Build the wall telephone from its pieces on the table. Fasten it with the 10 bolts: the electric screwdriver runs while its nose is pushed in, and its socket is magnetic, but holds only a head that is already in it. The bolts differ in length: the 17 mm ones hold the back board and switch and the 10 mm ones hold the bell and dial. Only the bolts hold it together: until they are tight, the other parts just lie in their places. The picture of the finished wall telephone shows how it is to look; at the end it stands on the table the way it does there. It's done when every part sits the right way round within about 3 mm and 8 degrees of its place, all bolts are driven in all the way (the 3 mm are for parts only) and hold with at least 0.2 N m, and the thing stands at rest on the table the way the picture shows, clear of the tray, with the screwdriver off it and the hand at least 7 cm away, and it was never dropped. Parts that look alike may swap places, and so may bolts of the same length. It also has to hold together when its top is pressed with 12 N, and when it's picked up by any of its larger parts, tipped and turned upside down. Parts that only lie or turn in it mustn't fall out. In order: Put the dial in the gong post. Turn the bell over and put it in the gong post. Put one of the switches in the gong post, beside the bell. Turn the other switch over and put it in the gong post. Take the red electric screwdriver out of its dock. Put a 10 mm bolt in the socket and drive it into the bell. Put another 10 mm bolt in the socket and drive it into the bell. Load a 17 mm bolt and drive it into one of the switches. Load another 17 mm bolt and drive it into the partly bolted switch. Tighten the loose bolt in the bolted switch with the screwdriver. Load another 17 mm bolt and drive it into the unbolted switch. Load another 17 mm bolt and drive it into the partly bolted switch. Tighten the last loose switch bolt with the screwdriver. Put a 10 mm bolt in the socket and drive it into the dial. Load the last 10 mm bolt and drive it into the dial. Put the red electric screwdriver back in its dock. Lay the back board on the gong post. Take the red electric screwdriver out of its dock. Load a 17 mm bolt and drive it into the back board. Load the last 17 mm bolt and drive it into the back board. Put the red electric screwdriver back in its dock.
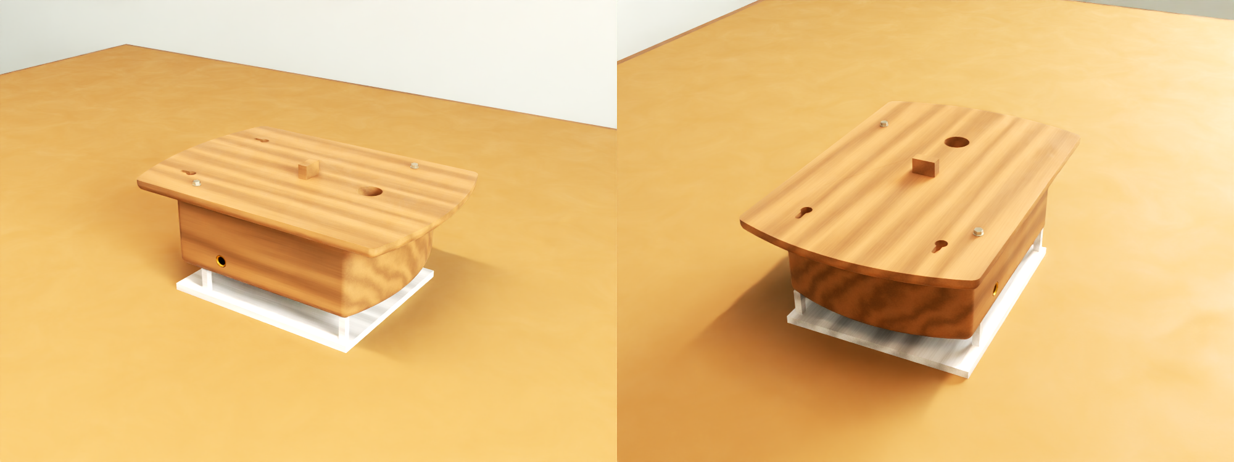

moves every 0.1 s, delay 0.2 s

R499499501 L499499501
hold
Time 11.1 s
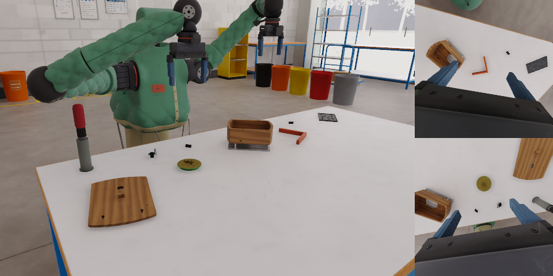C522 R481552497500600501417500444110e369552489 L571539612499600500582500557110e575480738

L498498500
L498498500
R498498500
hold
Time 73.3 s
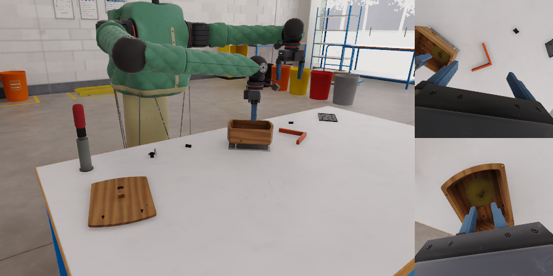C522 R545598551500600498476498403044e434529499 L591564594499600500591501541110e615516718

R458490486494533500500
R458492486494533500500
R458493486493534500500
R457494486493534500500
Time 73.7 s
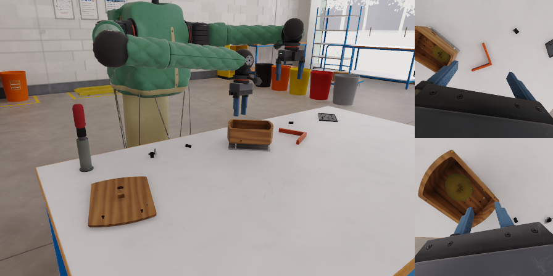C522 R529592545498599489435490425048e421524494 L591564594499600500591501541110e615516718

R456496486494534500500
R457498487494533500500
R456501487493534500500
R456503486493534500500e472502497
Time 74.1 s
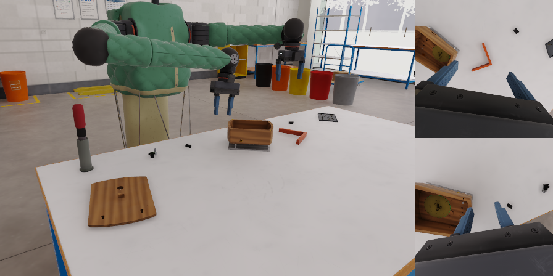C522 R510590539491598482406485468048e408522490 L591564594499600500591501541110e615516718

R456505486494534500500
R456507487494534500500
R456511489494533500500
R457512489493533500500
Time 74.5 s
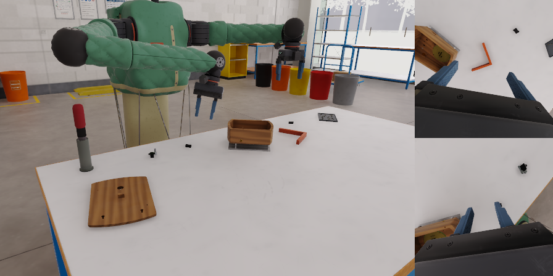C522 R492592534481596480403485520048e393522488 L591564594499600500591501541110e615515718

R458514489493533500500
R457515488493534500500e467510502
R456518488494534500500 Le501503493
R458518489494532500500
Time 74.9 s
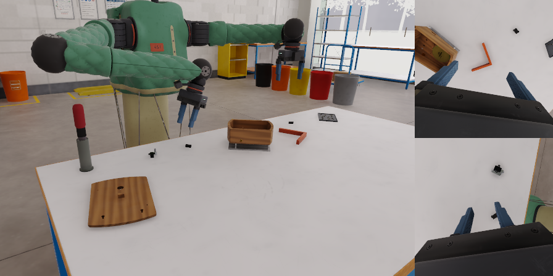C522 R474599528472594482426490567048e377527488 L591564594499600500591501541110e615515718

R462519491494529500500
R467524493495524500500
R475523494497517500500
R484521496498509500500
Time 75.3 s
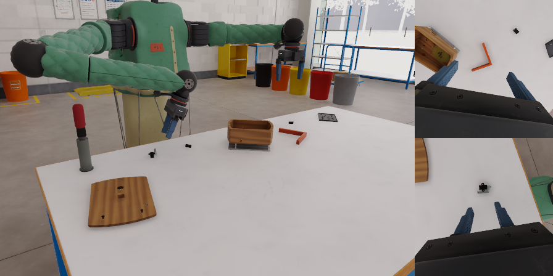C522 R457608523465593489464498593048e360531490 L591564594499600500591501541110e615515718

R491516498499503500500
R495510499
R497505500
hold
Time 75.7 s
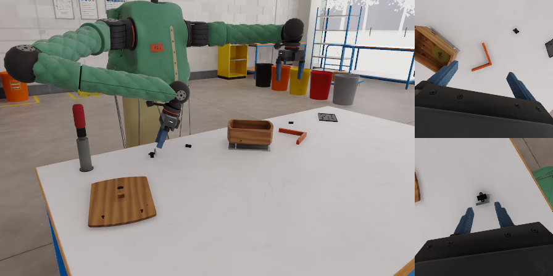C522 R451617522464593491476500597048e353536492 L591564594499600500591501541110e615515718

hold
R499499500
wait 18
R498500500
R497502499
R495505499500499500500
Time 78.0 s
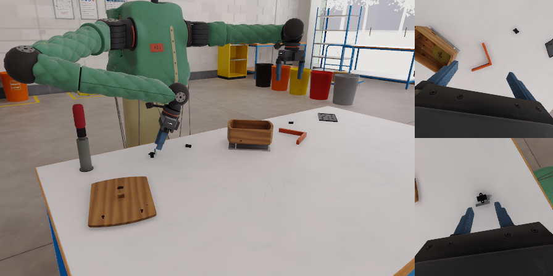C522 R451618521464593491476500597048e352537493 L591564594499600500591501541110e615515718

R494508499500498500500
R493510499500498499500
R494509498
R495505499500499500500
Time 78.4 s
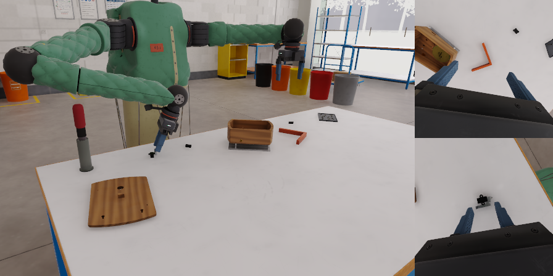C522 R449620521464593490475500597048e351538493 L591564594499600500591501541110e615515718

R497502500
hold
hold
R499499500500500500478
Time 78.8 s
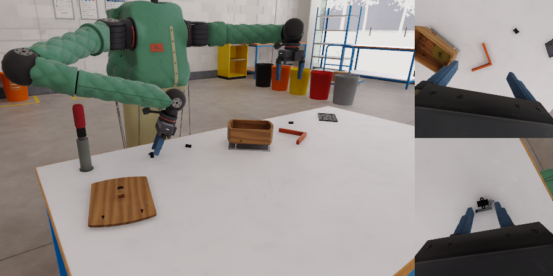C522 R448623520464593490473500596048e350539493 L591564594499600500591501541110e615515718

hold
hold
hold
hold
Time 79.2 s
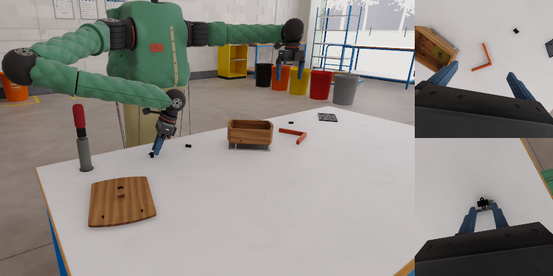C522 R448623520464593490473500596035e350539493 L591564594499600500591501541110e615515718

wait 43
R499496501 L497498499499501500500
R499492501 L493498496497504499500
R500485500501501499500 L487499490493509499460
R501477499503502499500 L480498484489515499460
R505470498508505498500 L474498478485520498460
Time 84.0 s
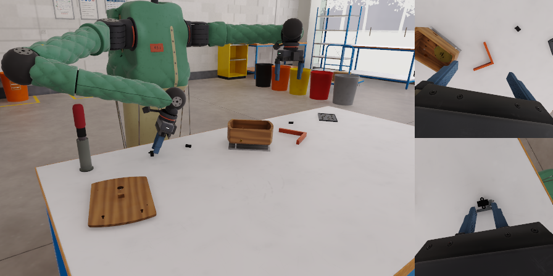C522 R448621520464593490473500596034e350538493 L590564593500600497593501537110e615515718

R510466498513508496500 L469498474482524497500
R515463497519511495500e497491500 L465498472480526497463
R519462497524514494500 L464497472480526497500
R522462496526517493500 L463497472480526496500
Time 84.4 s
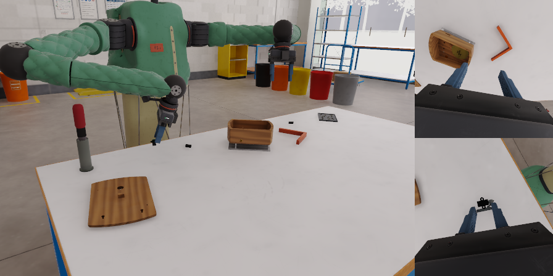C522 R451608519468595507482487597034e347534494 L579564582499597475600502505060e615517717

R522463496526517493500 L464498473480526496500
R523462495527516493500 L464497473480525495500e502508489
R523461494527516493500 L464496474479524495500
R524459493528517493500e503508500 L463496473479524495500
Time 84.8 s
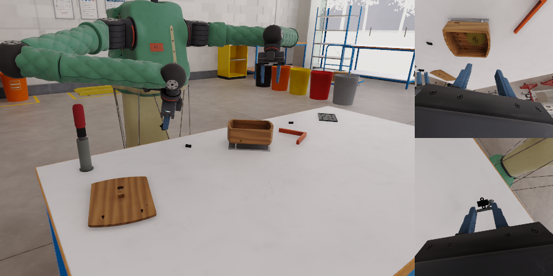C522 R461591517483586549501451587034e344533494 L564564570490586450594492467052e615521715

R524459493527517493500 L464497475479523494500
R524459493527517493500 L463497475478522494500
R524459493527517493500 L463496476478521494500
R523461492526516493500 L463496476478520494500e501514474
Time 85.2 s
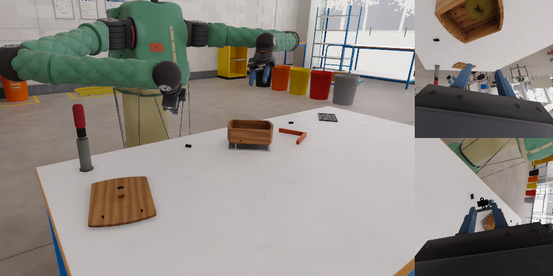C522 R472574513507559580513420558034e344535495 L549563557476569432576469442052e616525710

R520465492522514494500e504513501 L463495476477519494500
R516473494517511496500 L462495476476519493500
R510482497511507497500 L463495477476517494500
R505491499507504498500 L464496477476516494500
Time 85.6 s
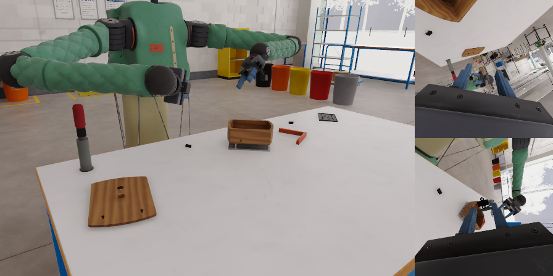C522 R481558509530527591515404524034e343541496 L533561546460548422552442438052e617531701

L464497477476515494500
L463496478474514494500
L464496479474513495500
L465495479474512495500
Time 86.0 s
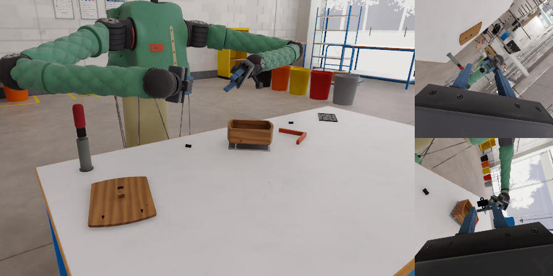C522 R483555508535519592514402514034e343543496 L517560535444524421531417453052e616537687

L464495480473510495500
L463495481473509495500e488512450
L467495481475508496500
L470494482478506498500
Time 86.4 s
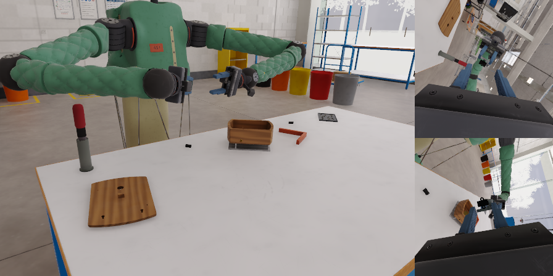C522 R483555508535519592514402515034e343543496 L502558525432498427517403486052e614537668

L474495486485504499500
L482495490491502499500
L489496494
L495497498499500500500
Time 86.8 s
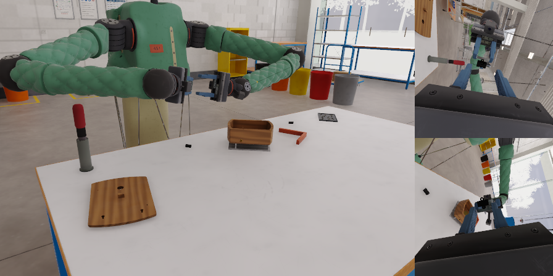C522 R483555508535519592514402515034e343543496 L489556517425482436513402512052e608544651

R501498502
hold
hold
hold
hold
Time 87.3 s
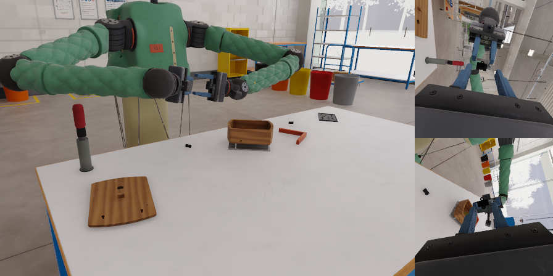C522 R483555508535519592514402515034e343543496 L487556515425481437513402514052e607547647

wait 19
L499498500
L497498499e497498492
L495497498
L493496498
L492497497500499501500
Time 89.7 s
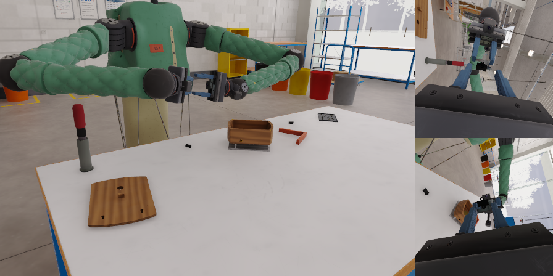C522 R483555508535519592514402515034e343543496 L487555515425481437513402514052e606547647

L492497496e494502488
L494496496
L496496498
L498498500
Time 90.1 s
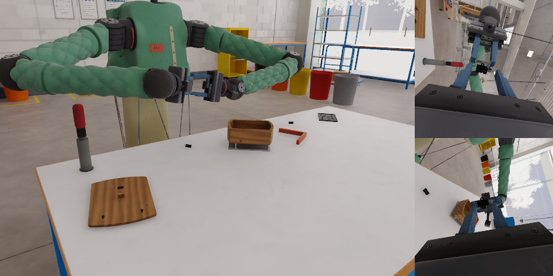C522 R483555508535519592514402515034e343543496 L484555513426481436513402514052e605549644

L500498501
hold
L500499501500500500470
hold
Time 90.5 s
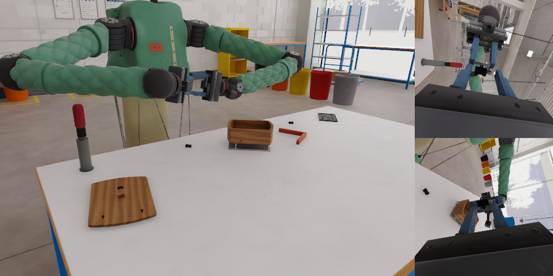C522 R483555508535519592514402515034e343542496 L483554512426480436513402514052e604549643

hold
L500498502
hold
hold
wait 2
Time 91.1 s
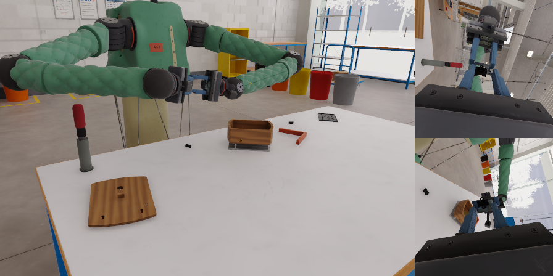C522 R483555508535519592514402515034e343542496 L483554511426481436513402514037e604549642

hold
hold
hold
hold
R500498501500500500514
R500498501500500500512
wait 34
L500499502
R499498498 L503500504
R497497493499500500500 L507502507502500499500
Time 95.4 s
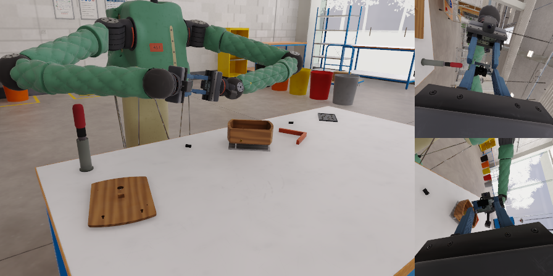C522 R483555508535518592514402514046e343542496 L483554511426481436513402514037e604549643

R497497488495500502500 L512506511507498496500
R499496484491500504500 L516511514513496493500
R504497485483500506500 L521517518519494491500
R508500487476500509500 L524521521524493488500
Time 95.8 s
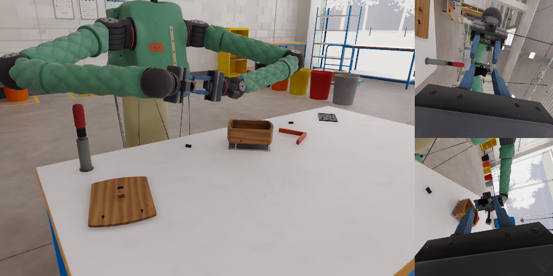C522 R482555504535522591515403517046e343541496 L486556514426486434511401510037e606547646

R512501490471500512500 L525523522527493487500
R514501490468500513500e525464490 L526524522528492486500e510439507
R515500490467500512500 L525524523528492485500
R515500490467500513500 L524523525529492486500
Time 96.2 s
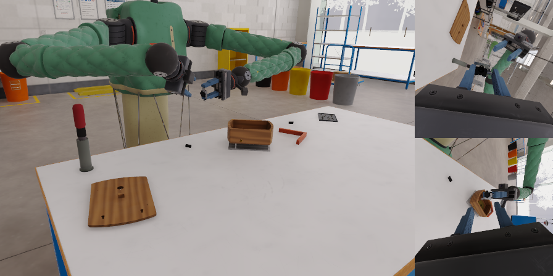C522 R486555498530554578527416548046e348530493 L496565522434521428496403476037e612535658

R514500489467501513500 L525523525529492486500
R514497489467500513500 L526522526529492485500
R513496490469500512500e535468496 L527522526530492485500
R512496492473500510500 L527521527530492485500e491468481
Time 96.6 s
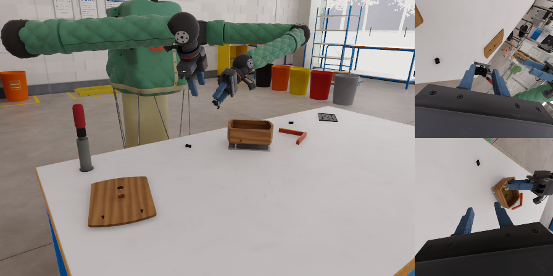C522 R492556494516589542539455580046e358515490 L508576532451561438485424437037e614513660

R508497494481500507500 L526520527529493486500
R505496497488500505500 L526518527529493486500e489474473
R501499499494500503500 L521519524525493487500
L517520521521494489500
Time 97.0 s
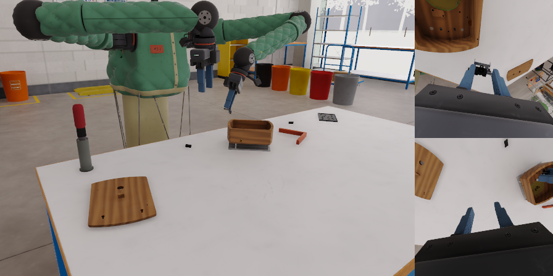C522 R498555490503600504543495590046e369502489 L520587544473591468483463409037e611499655

L511523515515496492500
L506523509510498495500e492506479
L501526505
L497525502
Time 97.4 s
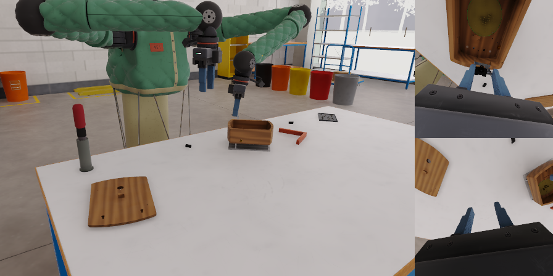C522 R498555489500600499543501590046e371500489 L528596553489599497488495401037e608494647

L496524502e497515486
L497524502
L498518501
L499514501
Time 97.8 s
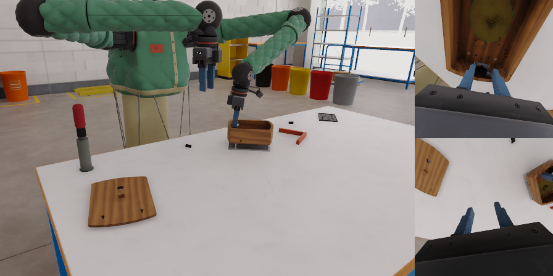C522 R499555489500600499543501590046e371500489 L528608554491600501489500401037e607498641

L499508500
L499504501
hold
hold
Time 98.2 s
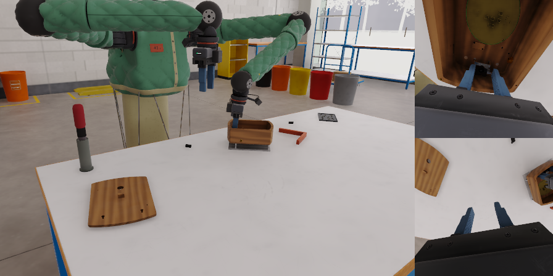C522 R498555489500600499543501590046e371500489 L527615554491600501489500401037e606502639

hold
hold
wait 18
L499499501500500501500
L499499501501500503500
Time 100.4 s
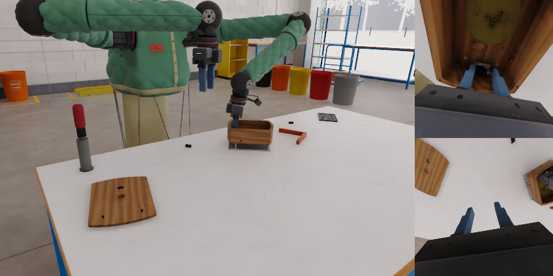C522 R498555489500600499543501590046e371500489 L527615554491600501489500401037e606502639

L500499501501500505500
L500499501501500508500
L500499501501499507500
L500500501501499504500
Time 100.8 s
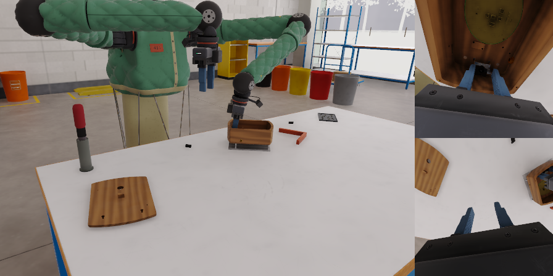C522 R498555489500600499543501590046e371500489 L527616554485599502489500401037e607504641

L499500501
hold
L500499502
hold
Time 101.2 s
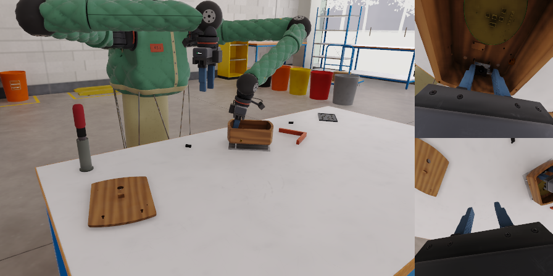C522 R499555489500600499543501590046e371500489 L527616554480598503489501401037e608507643

L500499502
hold
L501499501
L501499500
L501499500500500499500
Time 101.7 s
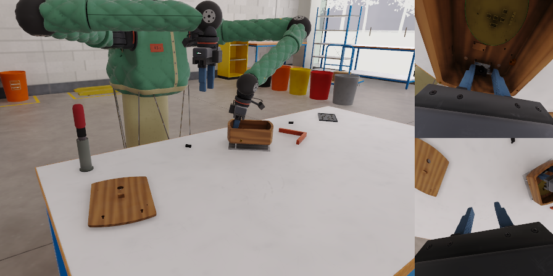C522 R498555489500600499543501590046e371500489 L527616554480598503489501401037e608507643

hold
L501500501499501499500
hold
L501499501
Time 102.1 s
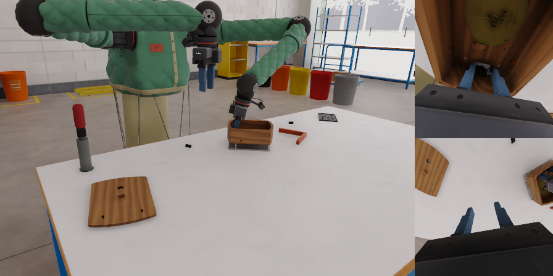C522 R498555489500600499543501590046e371500489 L527616554480598503490501401037e608507643

L501499501500500499500
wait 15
L501500500
L501501500
L501501500e497500492
Re506505499 L501502500499500498500
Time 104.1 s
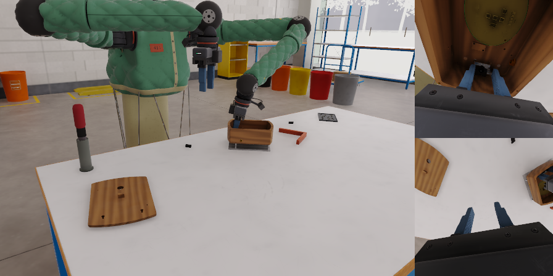C522 R498555489500600499543501590046e371500489 L527617554480598503489501401037e608507643

L500502501
hold
L501499502
hold
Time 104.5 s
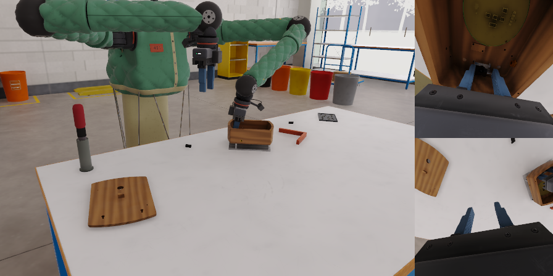C522 R498556490500600499543501590046e371501489 L527618554482598502490500401037e608507642

hold
L501499502500501499500
hold
L501499502500500498500
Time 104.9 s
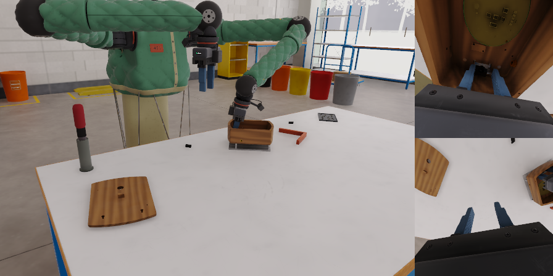C522 R498555489500600499543501590046e371501489 L527618554482598502489500401037e608507642

L501499501
L500500500500500498500
L500500500500500497500
hold
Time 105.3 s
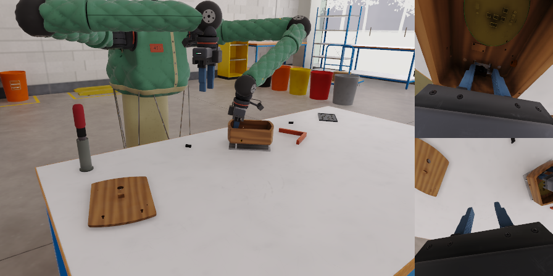C522 R498555489500600499543501590046e371501489 L527618554483599502489500401037e608507642

L500499501500501499500
L501499501499502499500
L501499501499501499500e497499494
L501499501500499499500
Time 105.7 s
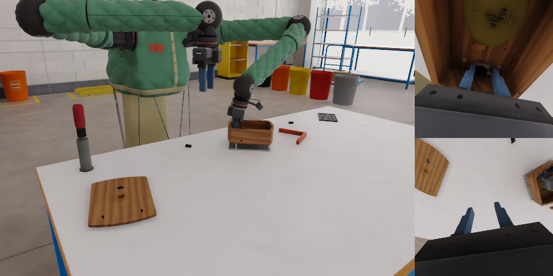C522 R498555489500600499543501590046e371501489 L527618554486599503488501401037e607506640

L501499500500498499500
hold
L501499501499499499500
hold
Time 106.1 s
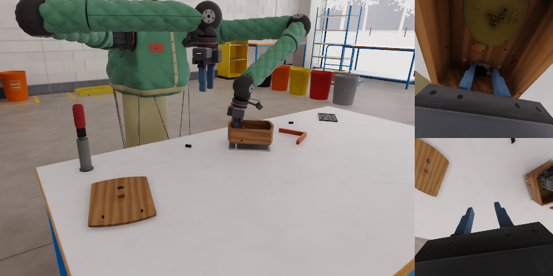C522 R498555489500600499543501590046e371501489 L527619554487599502490501401037e607505640

L501499501500501499500
hold
hold
hold
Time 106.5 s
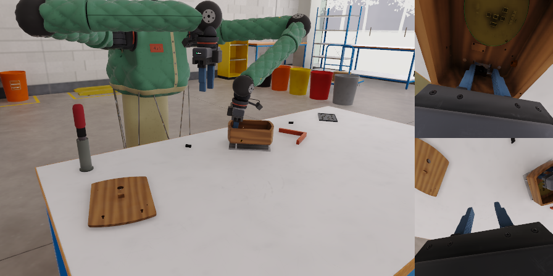C522 R498555489500600499543501590046e371501489 L527619554487599502489501401037e607505639

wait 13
L500498501500500499500
L501499501500500498500
hold
L501500501499500498500
L501500501499500497500
L501500501
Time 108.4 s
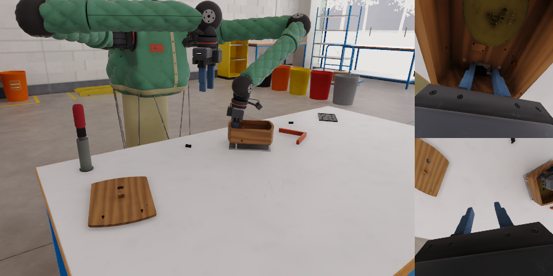C522 R498555489500600499543501590046e371501489 L527619554488599502489501401037e606504639

L501500501
hold
hold
hold
hold
